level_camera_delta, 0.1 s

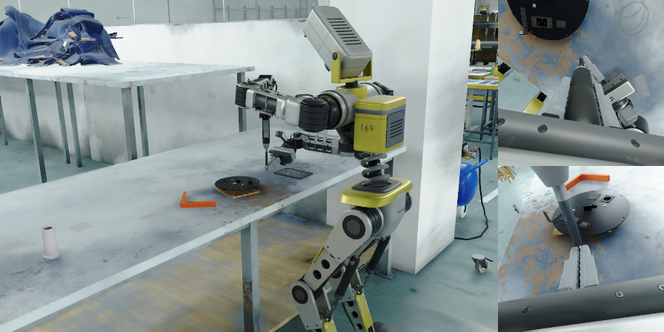R 66 588 2047, -65 39 -65, -71 0 70, 2. L 60 439 2038, 0 100 -1, 14 1 99, 30. Base. Camera 649, -1 27 96, 100 3 0

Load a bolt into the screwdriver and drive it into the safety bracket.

R500500499500500500498 L503499498502532500490 B500500500
